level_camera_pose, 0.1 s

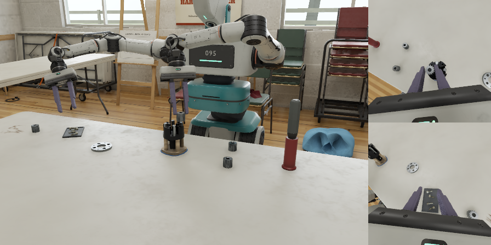R -505 395 1352, 27 79 -56, -96 25 -12, 50. L -17 359 1161, 7 90 -43, -98 -1 -18, 31. Base. Camera 515, 0 33 94, 100 1 0
R374599588527579444404525488050 L496590540507590457402499482031 B500500500

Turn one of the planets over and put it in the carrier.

R362602591516583447402520501050 L496590540507590457402499482022
